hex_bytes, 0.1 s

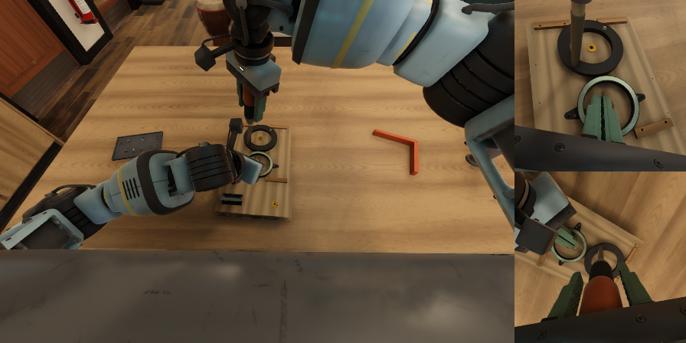R -16 288 346, -6 100 7, -60 -9 79, 50. L -13 422 285, 33 75 57, 86 0 -50, 2. Base. Camera 471, 0 86 51, 100 0 0

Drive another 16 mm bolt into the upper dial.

8008008008008008008B9800800800800800800FFF800800800
